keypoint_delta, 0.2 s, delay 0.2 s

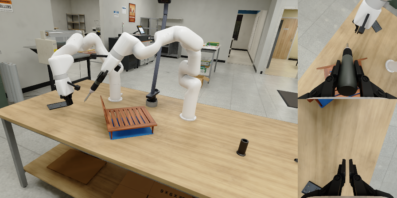R -486 488 1071, 22 97 -5, -24 0 -97, 8. L -253 293 995, -57 82 6, -13 -16 98, 32. Camera 646, 2 38 92, 100 -5 0

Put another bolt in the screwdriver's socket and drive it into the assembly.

R464521567470506510458506504 L559450482536526452533514516
